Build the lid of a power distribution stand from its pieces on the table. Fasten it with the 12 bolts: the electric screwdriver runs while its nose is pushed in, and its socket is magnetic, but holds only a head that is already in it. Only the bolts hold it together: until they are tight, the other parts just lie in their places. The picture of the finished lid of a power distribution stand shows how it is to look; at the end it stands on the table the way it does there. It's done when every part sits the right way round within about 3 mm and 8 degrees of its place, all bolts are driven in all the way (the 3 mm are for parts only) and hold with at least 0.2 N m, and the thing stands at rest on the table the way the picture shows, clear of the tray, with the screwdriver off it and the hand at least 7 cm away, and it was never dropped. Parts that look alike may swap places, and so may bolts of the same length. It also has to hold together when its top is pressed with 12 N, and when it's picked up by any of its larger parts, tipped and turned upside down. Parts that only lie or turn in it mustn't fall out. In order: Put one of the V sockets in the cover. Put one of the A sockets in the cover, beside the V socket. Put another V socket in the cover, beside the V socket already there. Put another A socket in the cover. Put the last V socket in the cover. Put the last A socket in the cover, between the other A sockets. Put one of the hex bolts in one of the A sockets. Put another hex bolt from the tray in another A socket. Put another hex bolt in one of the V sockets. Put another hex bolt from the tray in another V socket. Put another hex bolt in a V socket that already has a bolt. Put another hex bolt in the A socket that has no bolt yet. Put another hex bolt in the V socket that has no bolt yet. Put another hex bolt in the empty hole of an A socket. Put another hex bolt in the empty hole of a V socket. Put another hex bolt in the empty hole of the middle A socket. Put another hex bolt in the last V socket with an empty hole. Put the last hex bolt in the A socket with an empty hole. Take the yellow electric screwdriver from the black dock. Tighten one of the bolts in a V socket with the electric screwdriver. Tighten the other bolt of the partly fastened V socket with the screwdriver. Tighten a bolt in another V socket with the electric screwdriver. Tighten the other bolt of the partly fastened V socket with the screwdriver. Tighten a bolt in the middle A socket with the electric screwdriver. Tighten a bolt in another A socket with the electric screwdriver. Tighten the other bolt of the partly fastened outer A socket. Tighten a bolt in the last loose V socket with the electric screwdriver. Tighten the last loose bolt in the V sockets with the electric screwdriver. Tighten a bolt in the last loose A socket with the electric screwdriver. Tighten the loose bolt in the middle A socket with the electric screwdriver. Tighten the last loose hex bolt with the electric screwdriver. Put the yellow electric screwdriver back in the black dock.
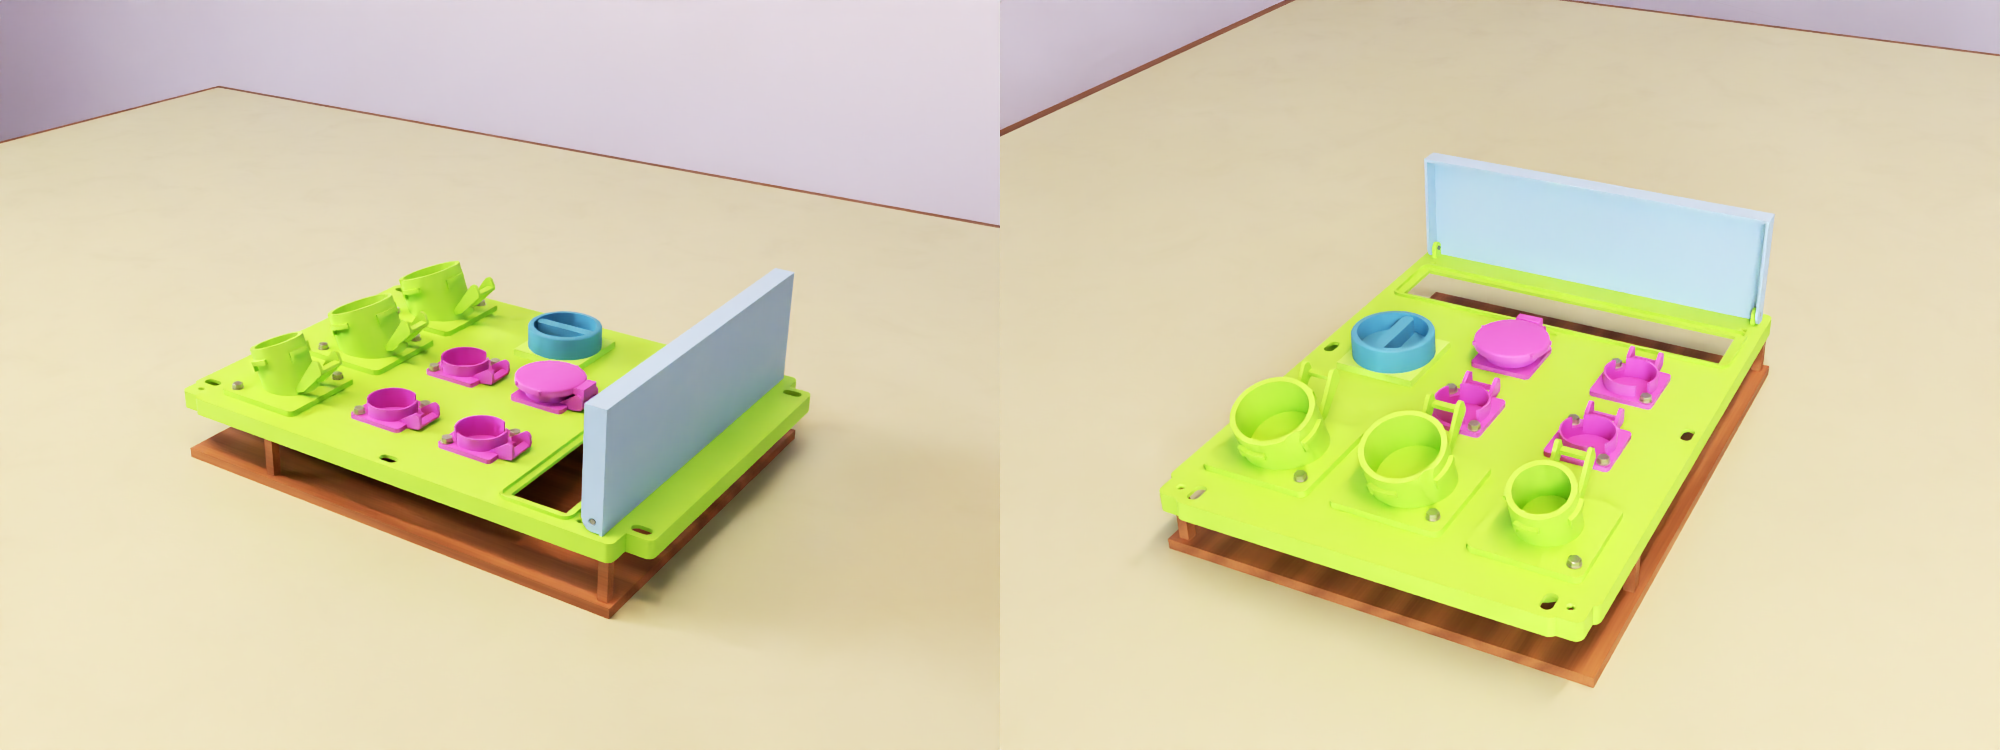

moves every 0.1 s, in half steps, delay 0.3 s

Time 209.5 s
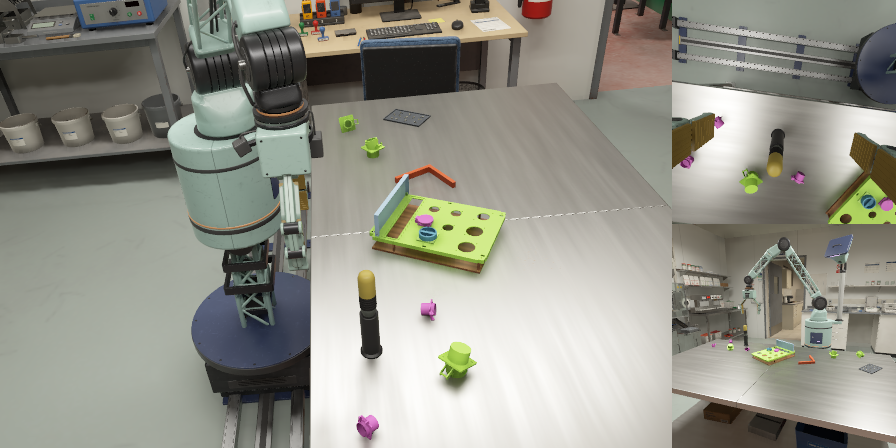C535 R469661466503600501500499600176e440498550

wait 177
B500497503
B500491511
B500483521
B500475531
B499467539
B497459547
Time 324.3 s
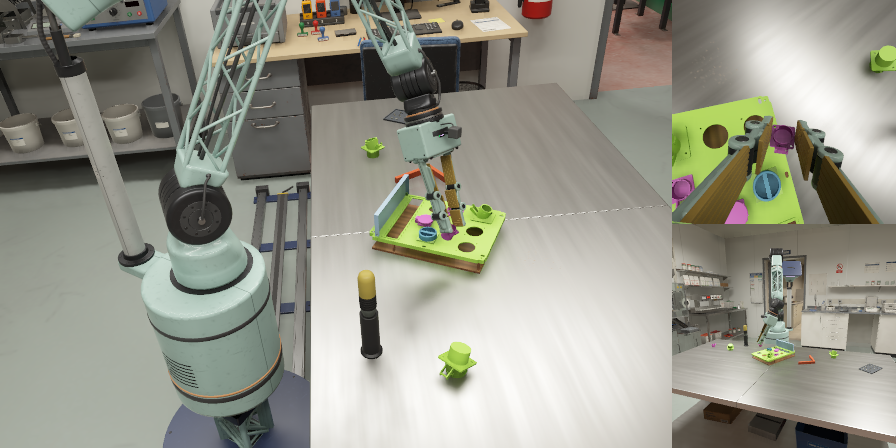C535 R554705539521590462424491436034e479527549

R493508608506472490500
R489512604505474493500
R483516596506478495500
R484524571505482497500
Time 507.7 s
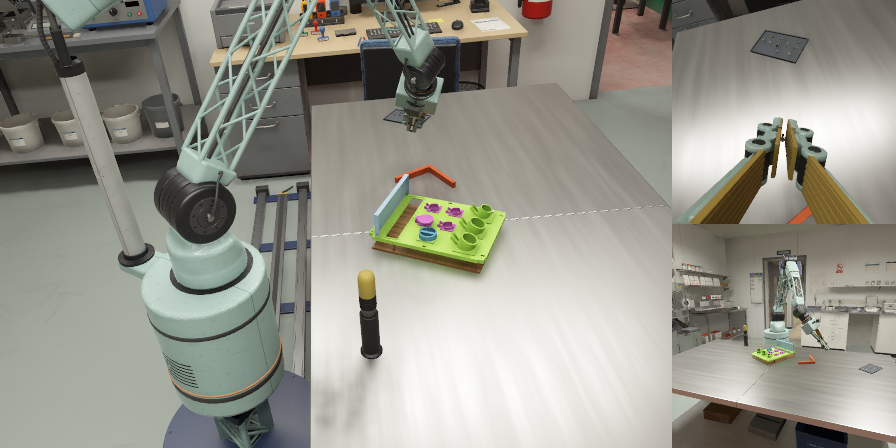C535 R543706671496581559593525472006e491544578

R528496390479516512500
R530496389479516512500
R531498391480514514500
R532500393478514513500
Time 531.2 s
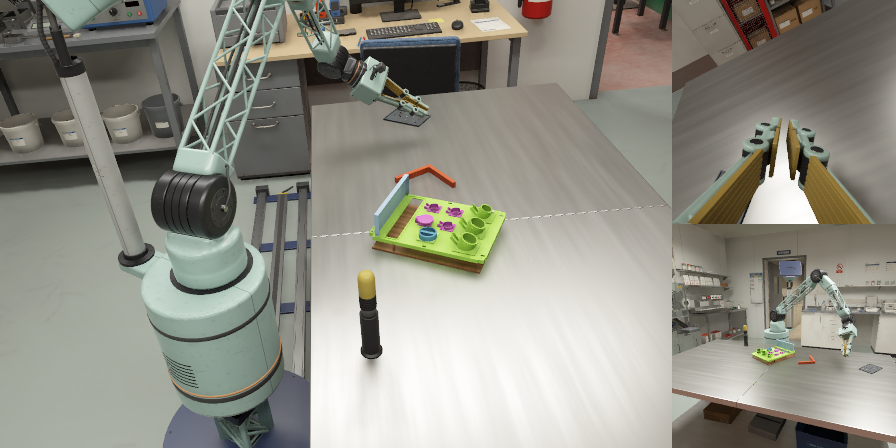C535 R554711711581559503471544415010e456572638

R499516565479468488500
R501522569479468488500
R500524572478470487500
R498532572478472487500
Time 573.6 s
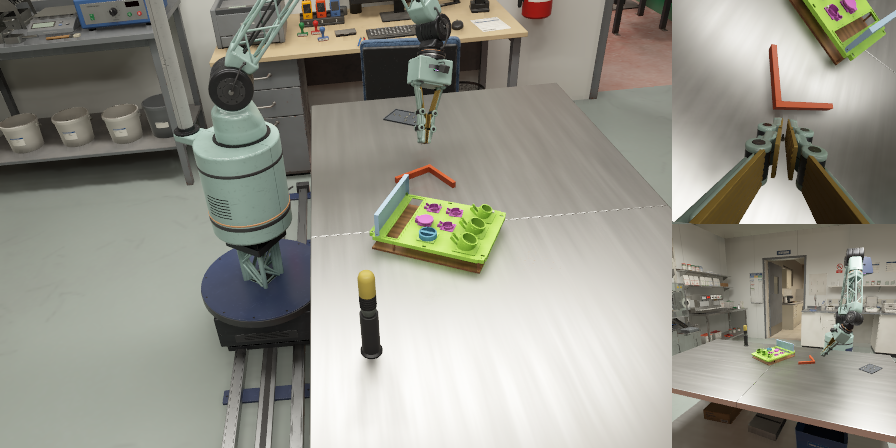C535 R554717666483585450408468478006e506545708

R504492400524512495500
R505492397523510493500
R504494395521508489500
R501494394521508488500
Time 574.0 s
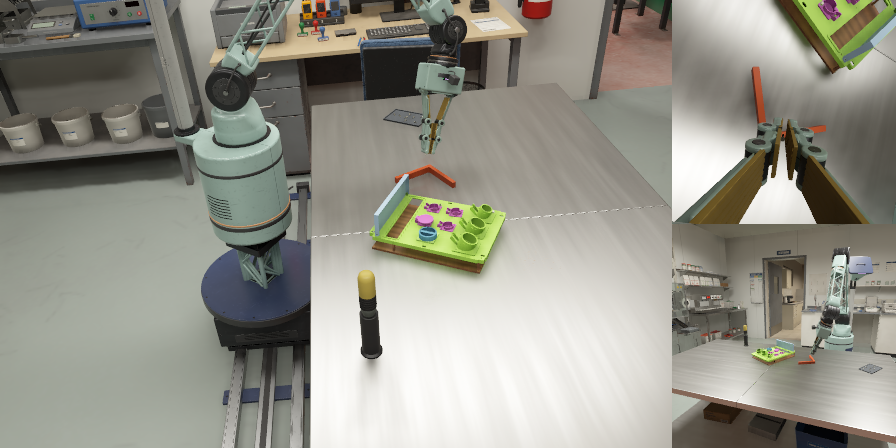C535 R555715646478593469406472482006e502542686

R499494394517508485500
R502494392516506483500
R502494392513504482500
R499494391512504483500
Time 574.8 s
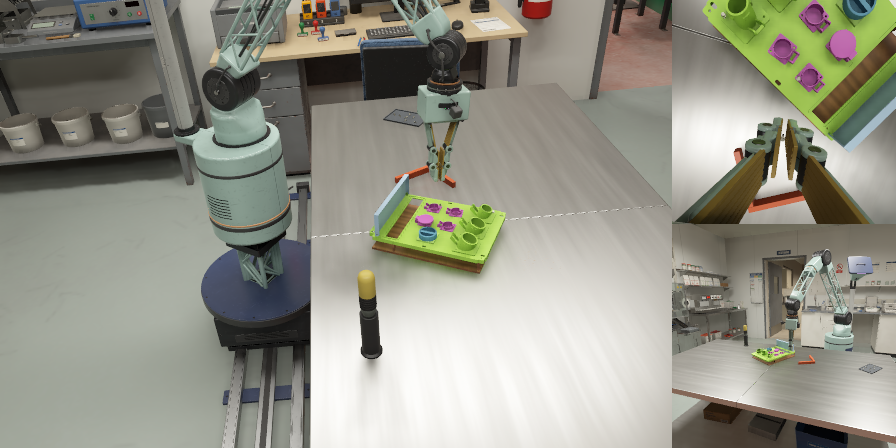C535 R555712601494600498401494486006e489541648

R490496389500504482500
R490496389496504484500
R488500399496504487500
R489506410494504487500
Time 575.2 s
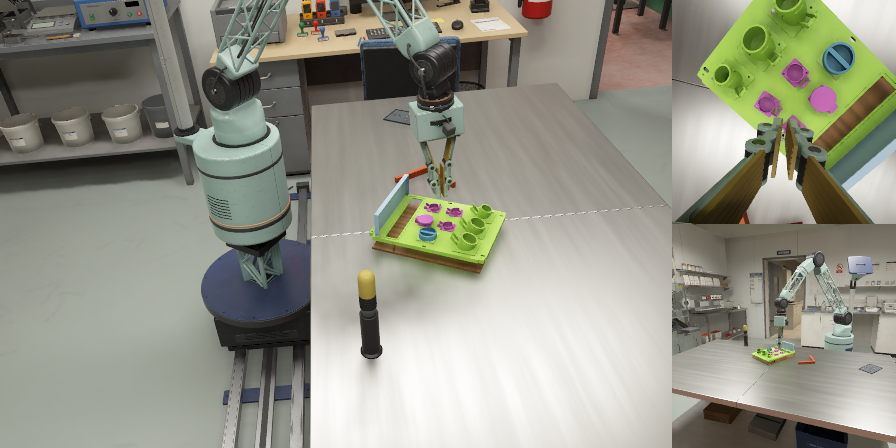C535 R553711578507600502401507489006e482542633

R492520439
R497528472496502496500
R502530495
R499522503
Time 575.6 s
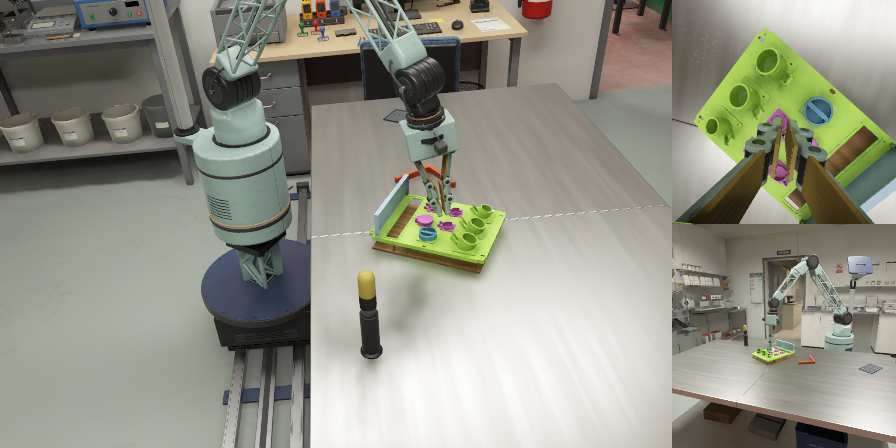C535 R551711557516599501402516491006e476545621

R500516504
R499512503
R501512502
R501510502
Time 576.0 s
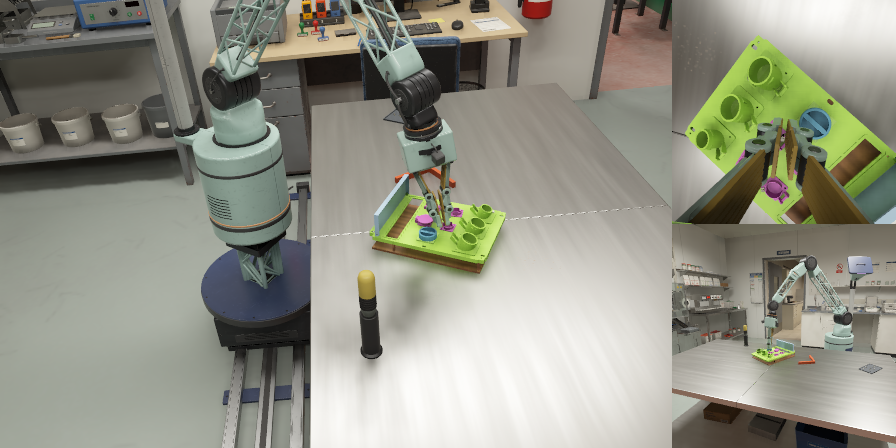C535 R550717555517599500402517492006e477548618

R501506502501500502500
hold
hold
hold
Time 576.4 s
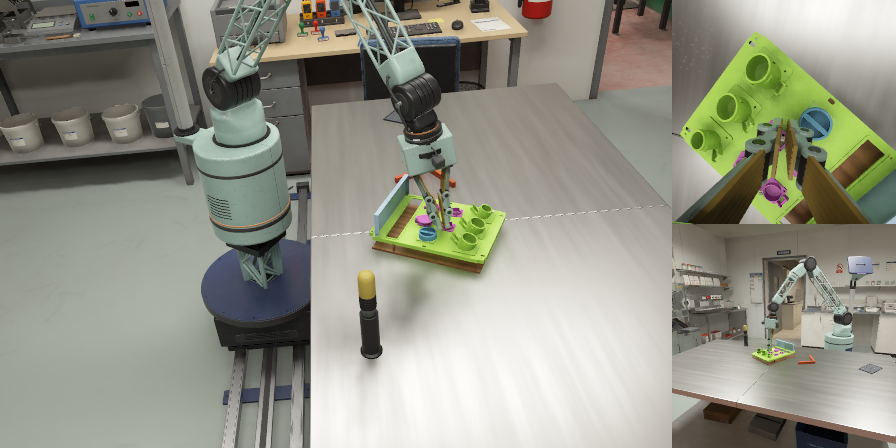C535 R550719555517599500402517492006e478549617

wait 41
R500504500
R499508503
R499508503
R500506500
R500504500502500499500
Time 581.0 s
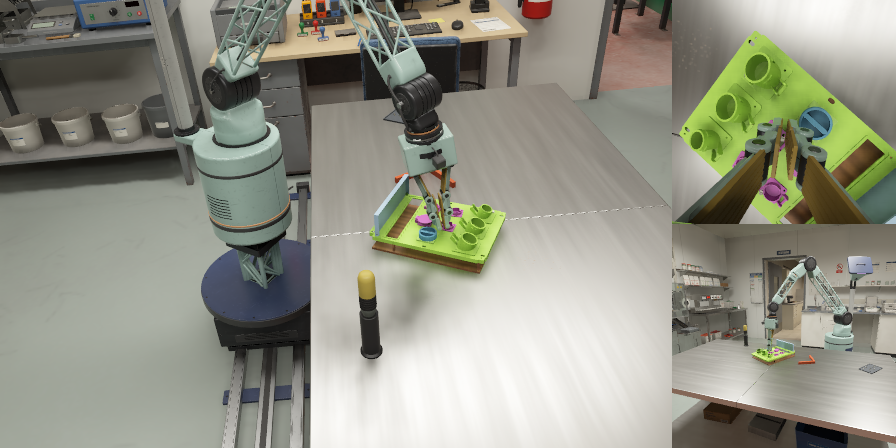C535 R550719555516599500402516492006e479549617

R500502500503500501500
R500500500505500502500
R502502499506500504500
R502502499506498504500
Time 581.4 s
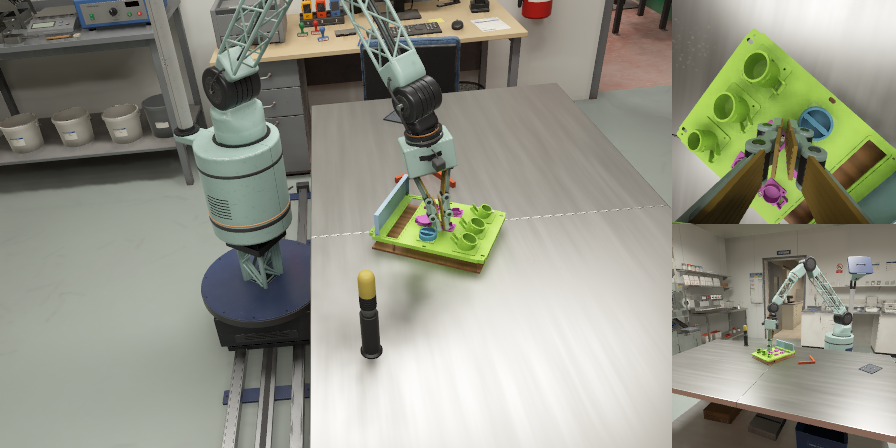C535 R550721556516599500402516492006e479550616

R502502499504498504500
R499502498505500502500
R501502497505500502500
R501502497507500501500
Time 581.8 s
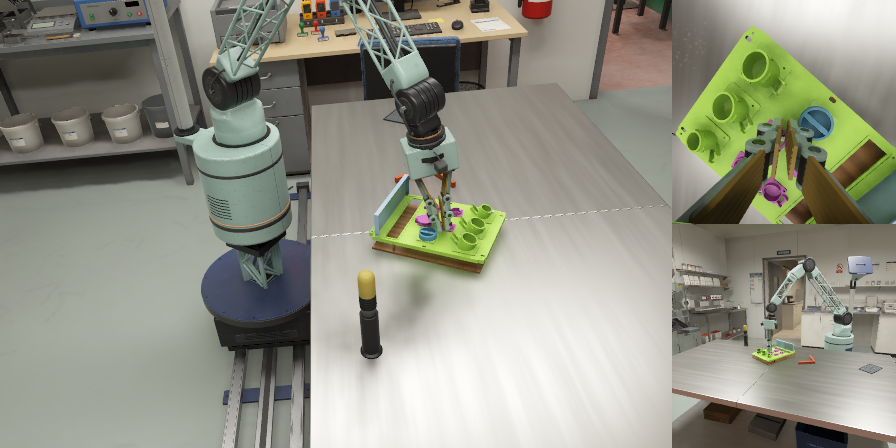C535 R551721556514599504401515492006e480552615

R502502499507498501500
R501502497
hold
hold
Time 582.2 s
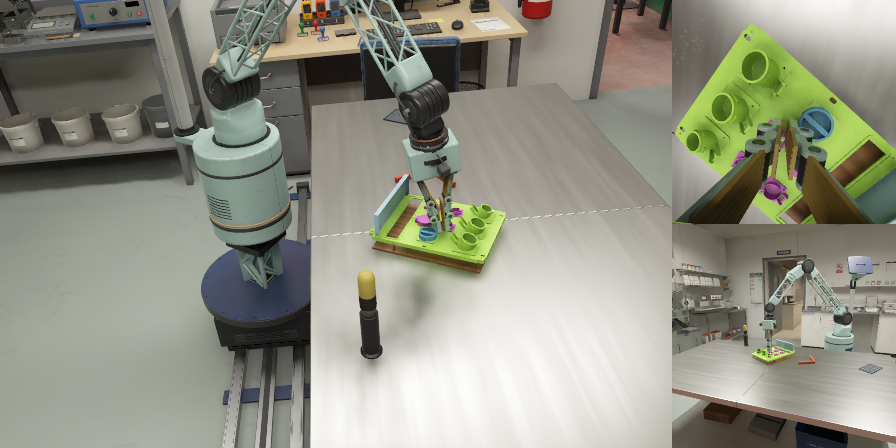C535 R551721555512599508401513492006e481554613

hold
hold
hold
hold
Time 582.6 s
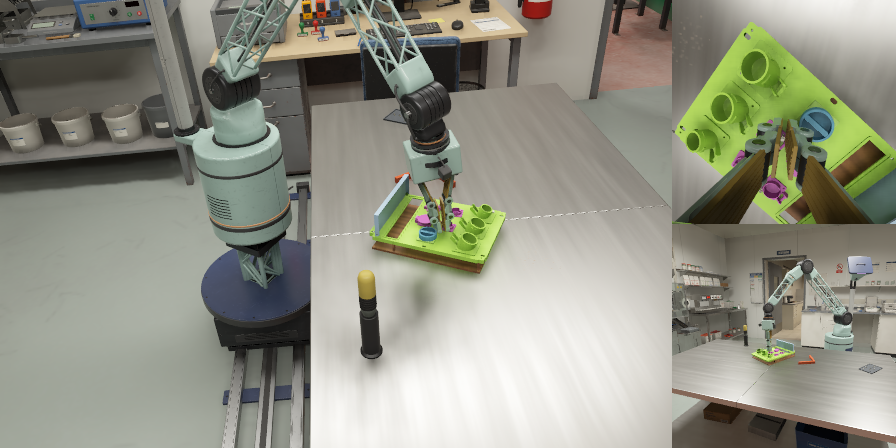C535 R551721555513599510401513492006e481554612

hold
hold
R500500500500500500515
R500500500500500500504
hold
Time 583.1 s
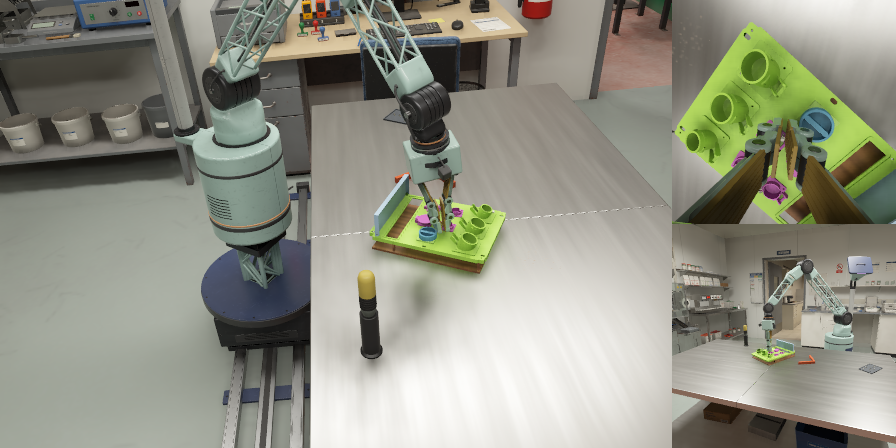C535 R551721555512599510401513492006e481554612

hold
hold
hold
hold
hold
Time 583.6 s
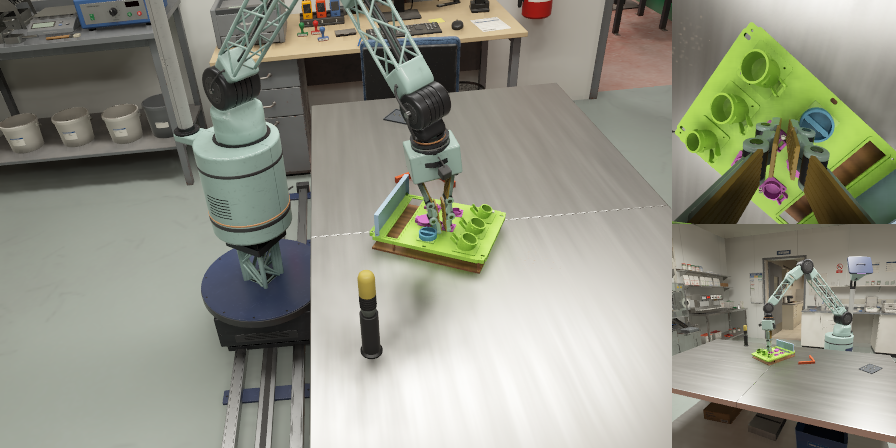C535 R551721555512599510401513492010e481554612

hold
hold
hold
hold
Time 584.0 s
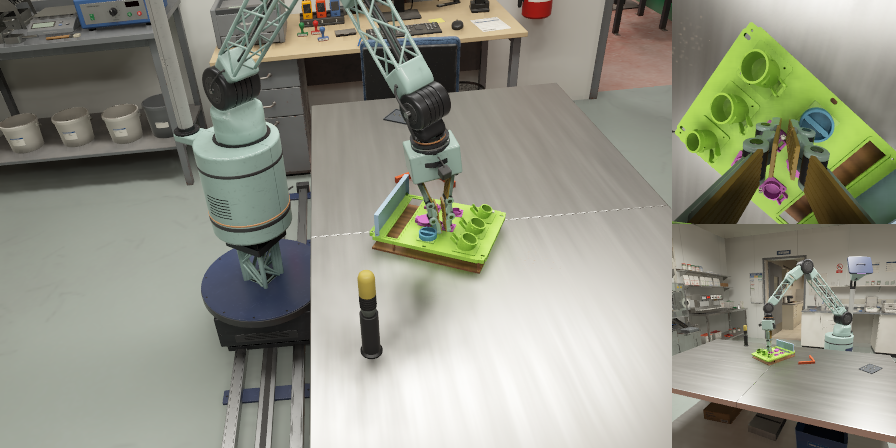C535 R551721555513599510401513492010e481554612

hold
hold
hold
hold
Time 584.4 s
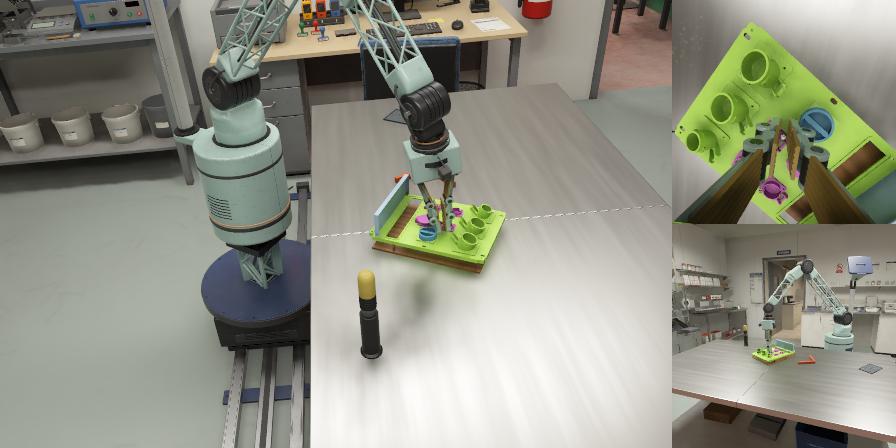C535 R551721555513599510401513492010e481554612

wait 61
R499498503
R499494507
R498488514
R499484521
R501480524501502502500
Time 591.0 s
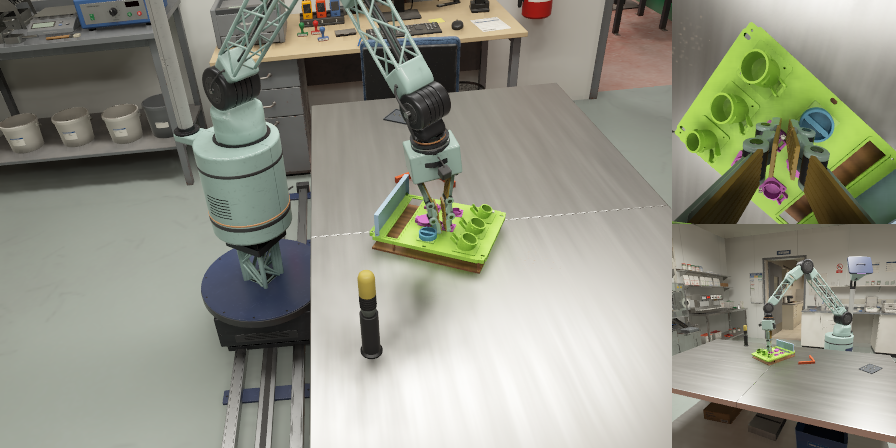C535 R551721555512599510401513492010e481554612

R501478533499504503500
R500480563496506504500
R498482590489508505500
R499486606486510507500
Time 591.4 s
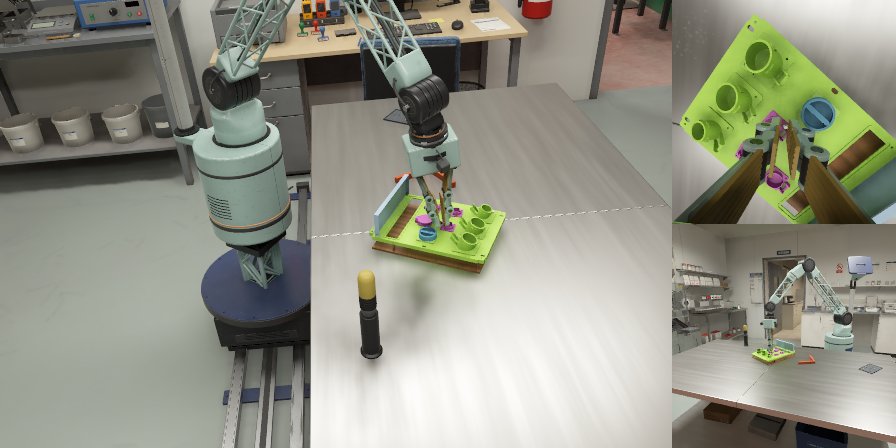C535 R551718559513599510401513492010e480551615

R499488606487512509500
R498492604487512511500
R496494600487512511500
R498496595487514509500
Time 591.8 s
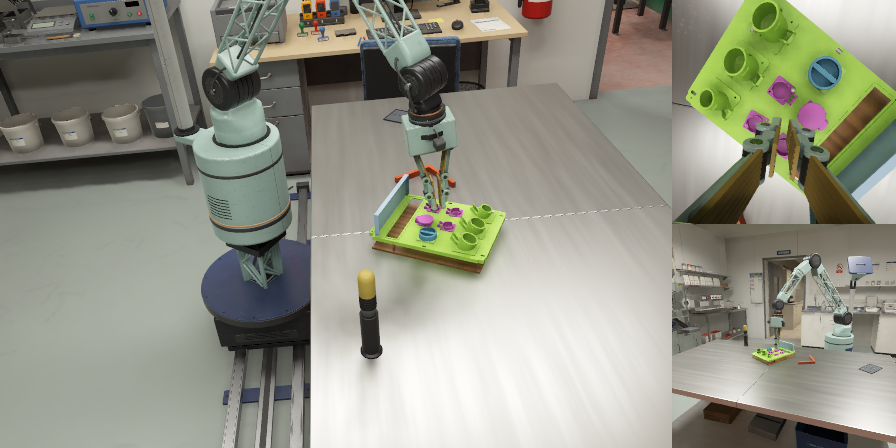C535 R550714575510599502401510497010e480543629

R500496589487514509500
R499494588487514511500
R497494589487514511500
R497494593486514512500
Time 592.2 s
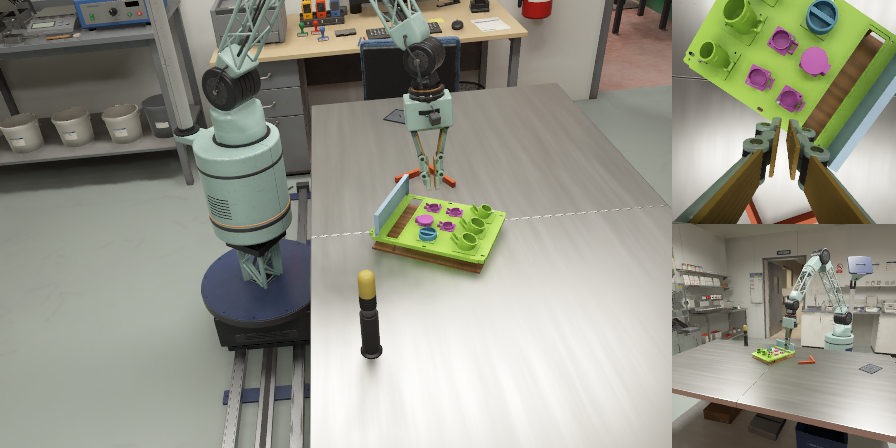C535 R550713596504600491400505506010e482537646

R498496599484516512500
R498498608484518512500
R496500609481518512500
R496502609482518513500
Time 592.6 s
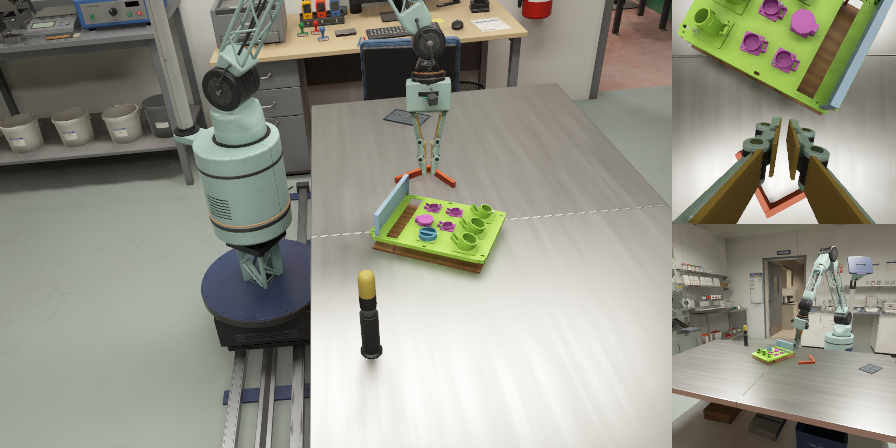C535 R549712614497598480401500516010e486535662

R498502608482520513500
R498504608482520513500
R496506609480520514500
R496508609480520514500
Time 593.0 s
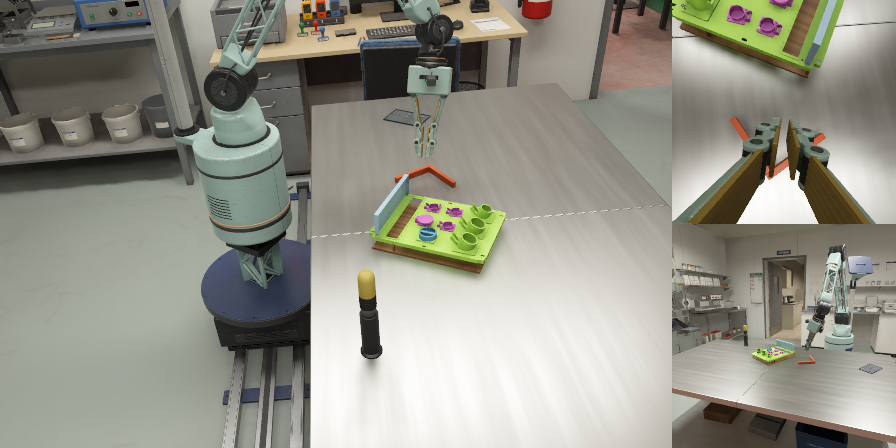C535 R549711637486593467404496528010e493536680

R496508609482522513500
R498508608482522513500
R500510607483520515500
R501512609483520515500
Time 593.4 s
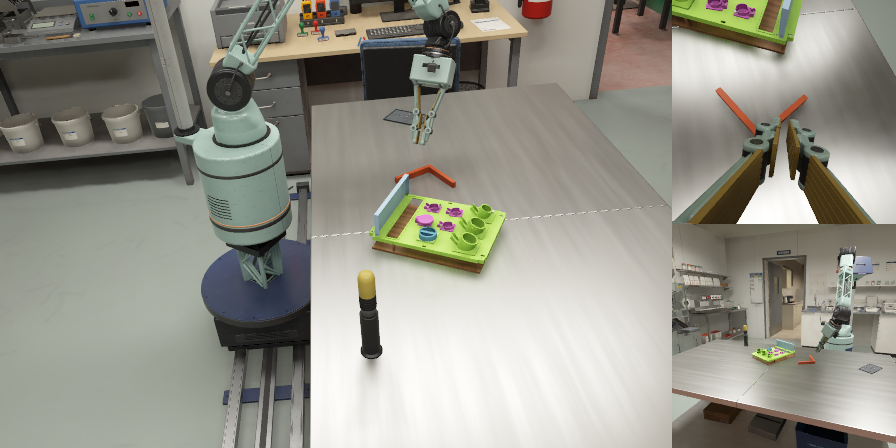C535 R548711659474586456409494542010e503543698

R500514607482520513500
R498516608482520513500
R497516606484520512500
R497516606484520512500
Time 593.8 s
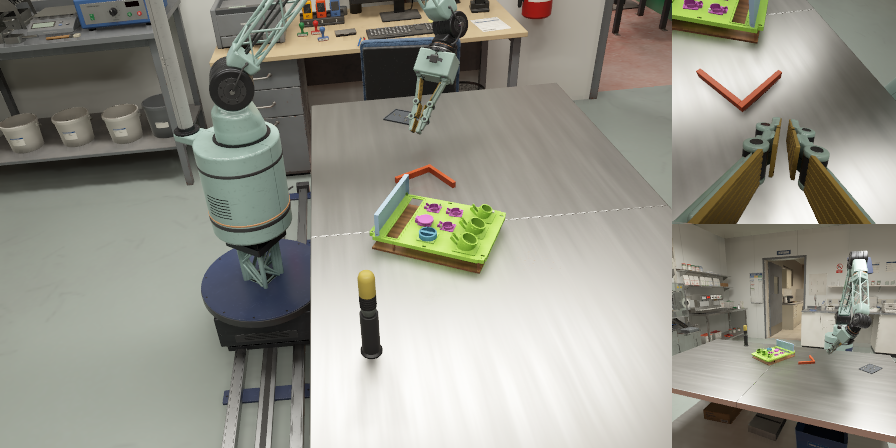C535 R548712682461576449416494555010e514554716

R500516607486520512500
R500520607486518512500
R499522606486518512500
R497526606487516511500
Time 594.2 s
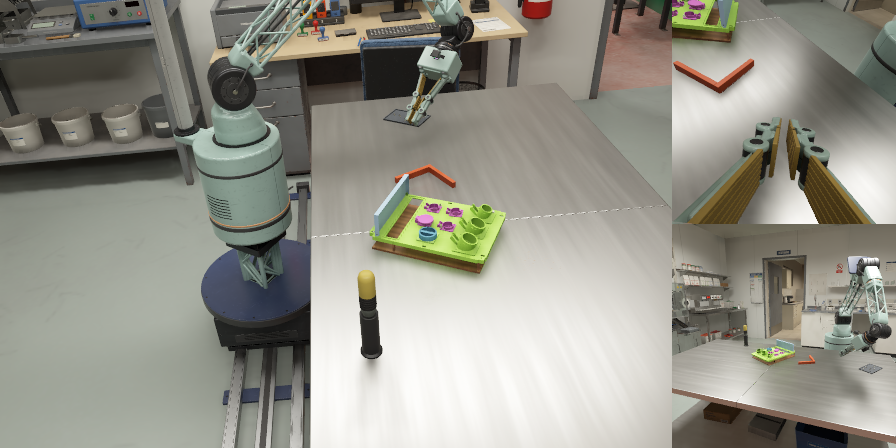C535 R547715704449566444424497565010e523568733

R498526604489516510500
R495526598489514510500
R498530586491514509500
R496534560
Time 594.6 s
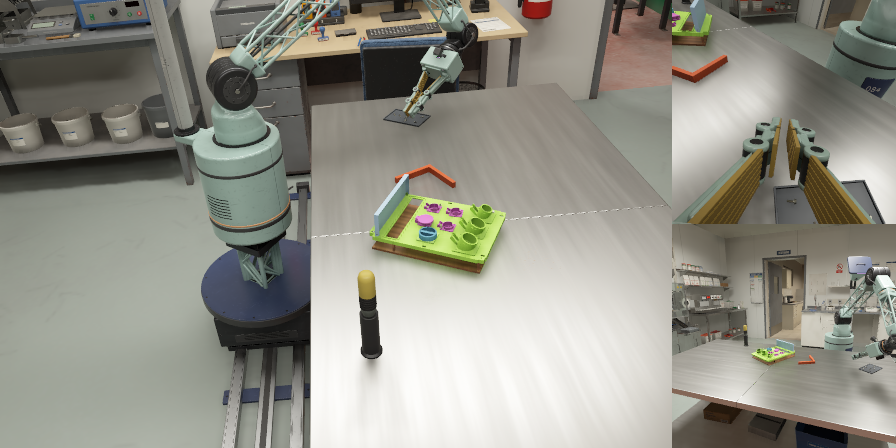C535 R548719726440556443432501573010e529583748

R499534530500508504500
R498528510
R501524502
R498516501
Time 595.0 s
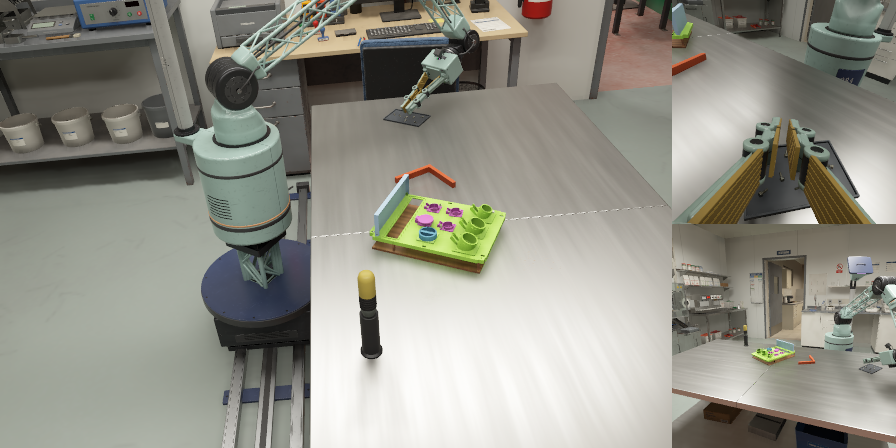C535 R547724744434549443437504577010e533598759

R498512501
R498508501
R500508500
R500508500
